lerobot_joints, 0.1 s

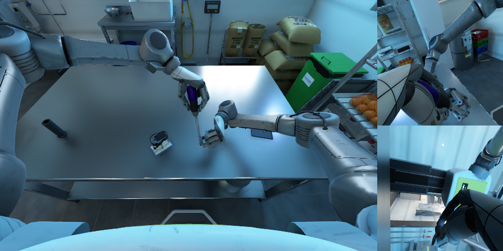R joints 55 39 -87 71 -20 97 -3, 440 -49 128, -38 88 -29, -88 -25 41, 0, tips 19 45 122, 20 57 123, 7 49 67, -12 47 60. L joints 88 49 -91 94 -36 51 130, 503 -20 285, -32 -9 -94, 4 99 -11, 20, tips 16 -33 132, 26 -71 134, 7 -69 133, -12 -46 60. Torso joints 723. Base. Head 0 52. Camera 132 0 655, 61 0 -79, 0 -100 0
{"right_j1.pos": 55.0, "right_j2.pos": 39.0, "right_j3.pos": -87.3, "right_j4.pos": 71.1, "right_j5.pos": -20.2, "right_j6.pos": 97.5, "right_j7.pos": -3.3, "right_grip.pos": 0, "right_thumb_x.pos": 18.8, "right_thumb_y.pos": 45.1, "right_thumb_z.pos": 121.8, "right_index_x.pos": 19.9, "right_index_y.pos": 57.1, "right_index_z.pos": 122.6, "right_middle_x.pos": 7.0, "right_middle_y.pos": 48.8, "right_middle_z.pos": 67.5, "right_ring_x.pos": -11.5, "right_ring_y.pos": 46.8, "right_ring_z.pos": 60.2, "left_j1.pos": 88.1, "left_j2.pos": 48.6, "left_j3.pos": -91.0, "left_j4.pos": 94.0, "left_j5.pos": -36.2, "left_j6.pos": 50.6, "left_j7.pos": 129.9, "left_grip.pos": 20, "left_thumb_x.pos": 15.9, "left_thumb_y.pos": -33.1, "left_thumb_z.pos": 131.8, "left_index_x.pos": 26.4, "left_index_y.pos": -70.6, "left_index_z.pos": 133.7, "left_middle_x.pos": 7.0, "left_middle_y.pos": -68.9, "left_middle_z.pos": 133.0, "left_ring_x.pos": -11.5, "left_ring_y.pos": -46.4, "left_ring_z.pos": 59.9, "t1.pos": 723.4, "forward.pos": 0.0, "left.pos": 0.0, "turn_left.pos": 0.0, "pan.pos": 0.0, "tilt.pos": 52.0}

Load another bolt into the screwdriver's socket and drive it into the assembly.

{"right_j1.pos": 55.0, "right_j2.pos": 39.0, "right_j3.pos": -87.3, "right_j4.pos": 71.1, "right_j5.pos": -20.2, "right_j6.pos": 97.5, "right_j7.pos": -3.3, "right_grip.pos": 0, "right_thumb_x.pos": 19.8, "right_thumb_y.pos": 50.8, "right_thumb_z.pos": 119.4, "right_index_x.pos": 20.2, "right_index_y.pos": 52.1, "right_index_z.pos": 120.2, "right_middle_x.pos": 7.0, "right_middle_y.pos": 48.0, "right_middle_z.pos": 68.1, "right_ring_x.pos": -11.6, "right_ring_y.pos": 46.9, "right_ring_z.pos": 60.3, "left_j1.pos": 85.8, "left_j2.pos": 46.8, "left_j3.pos": -88.5, "left_j4.pos": 91.2, "left_j5.pos": -35.0, "left_j6.pos": 55.6, "left_j7.pos": 121.5, "left_grip.pos": 5, "left_thumb_x.pos": 6.9, "left_thumb_y.pos": -63.0, "left_thumb_z.pos": 118.7, "left_index_x.pos": 22.8, "left_index_y.pos": -54.7, "left_index_z.pos": 128.6, "left_middle_x.pos": 6.8, "left_middle_y.pos": -59.6, "left_middle_z.pos": 129.0, "left_ring_x.pos": -11.6, "left_ring_y.pos": -46.5, "left_ring_z.pos": 59.8, "t1.pos": 723.5, "forward.pos": -0.1, "left.pos": -0.2, "turn_left.pos": 0.0, "pan.pos": 0.0, "tilt.pos": 52.0}
